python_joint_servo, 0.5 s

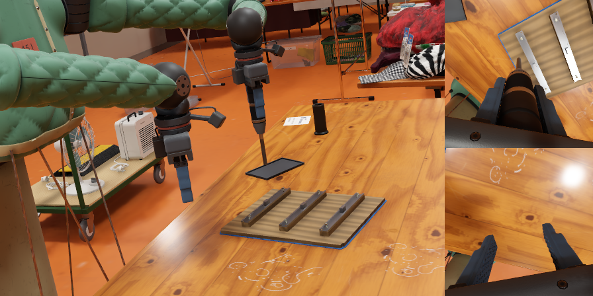R joints 94 54 -112 126 -100 74 44, 600 -212 201, 0 -1 -100, 50 -87 1, 60. L joints 72 53 -80 126 78 -93 111, 610 194 244, 0 1 -100, 64 -77 -1, 35. Torso joints 758. Camera 1190 -1274 635, -41 87 -29, 91 38 -15
right.servo_j([1.648, 0.938, -1.954, 2.205, -1.739, 1.287, 0.760])
right.gripper.move(0.060)
left.servo_j([1.250, 0.930, -1.393, 2.198, 1.362, -1.617, 1.940])
left.gripper.move(0.035)
torso.move(0.758)

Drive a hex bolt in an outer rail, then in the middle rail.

right.servo_j([1.647, 0.938, -1.954, 2.207, -1.742, 1.287, 0.761])
left.servo_j([1.250, 0.697, -1.426, 2.130, 1.328, -1.648, 2.098])
left.gripper.move(0.025)
torso.move(0.759)
